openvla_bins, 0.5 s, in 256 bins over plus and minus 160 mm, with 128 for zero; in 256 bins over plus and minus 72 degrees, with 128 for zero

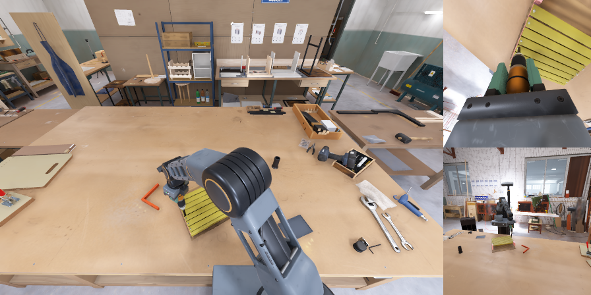R -193 207 700, -14 71 69, 46 -57 68, 35. Base. Camera 1620, 0 -76 -65

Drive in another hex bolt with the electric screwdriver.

119 120 139 128 129 129 66 128 128 128
